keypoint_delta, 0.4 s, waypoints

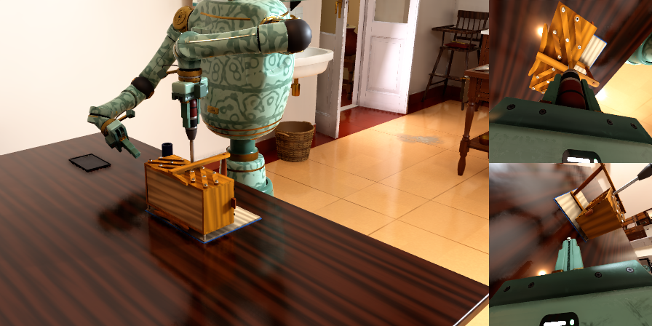R -360 649 1777, 69 44 -58, 1 -80 -60, 2. L -148 464 1542, 0 100 0, 51 -1 86, 35. Base. Camera 757, 0 36 93, 100 -1 0

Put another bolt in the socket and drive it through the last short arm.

R526505478516462491503476492 L501502500494500491504500508
